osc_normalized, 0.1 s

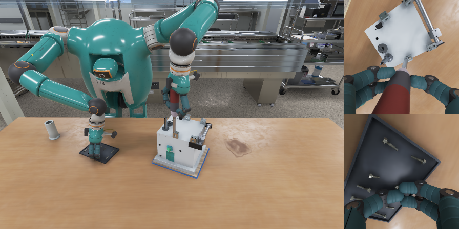R 449 -13 4, 14 -18 -97, 98 19 11, 0, tips 0 -6 128, 12 5 129, -12 5 130. L 495 332 265, -12 -8 -99, 83 54 -14, 21, tips 0 19 128, 12 -17 130, -12 -21 129. Base. Camera 1057 323 607, -84 0 -54, 0 100 0

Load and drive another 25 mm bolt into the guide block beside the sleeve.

[0.003, -0.003, 0.026, 0.000, 0.000, 0.000, 1.00, 0.000, 0.000, 0.000, 0.000, 0.000, 0.000, 0.000, 0.000, 0.000, -0.003, -0.005, -0.007, 0.000, 0.000, 0.000, 0.90, 0.000, 0.000, 0.000, 0.000, 0.000, 0.000, 0.000, 0.000, 0.000, 0.000, 0.000, 0.000]
